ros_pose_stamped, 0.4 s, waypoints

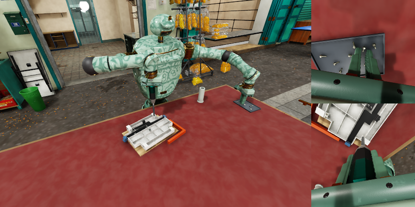R 426 -201 189, 0 1 -100, -50 -87 -1, 33. L 543 441 15, 0 0 -100, -91 40 0, 10. Base. Camera 1079 -452 598, -77 32 -55, 41 91 -5
right_pose: {position: {x: 0.4265, y: -0.2008, z: 0.1886}, orientation: {x: -0.966, y: 0.258, z: 0.002, w: 0.004}}
right_gripper: {position: 0.0333}
left_pose: {position: {x: 0.5428, y: 0.4414, z: 0.0150}, orientation: {x: 0.546, y: -0.838, z: 0.001, w: 0.000}}
left_gripper: {position: 0.0101}
base: {forward: 0.0000, left: 0.0000, turn_left: 0.000}

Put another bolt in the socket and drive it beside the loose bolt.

right_pose: {position: {x: 0.4283, y: -0.2012, z: 0.1881}, orientation: {x: -0.966, y: 0.258, z: 0.002, w: 0.003}}
right_gripper: {position: 0.0000}
left_pose: {position: {x: 0.5433, y: 0.4415, z: 0.0144}, orientation: {x: 0.546, y: -0.838, z: 0.001, w: -0.001}}
left_gripper: {position: 0.0002}
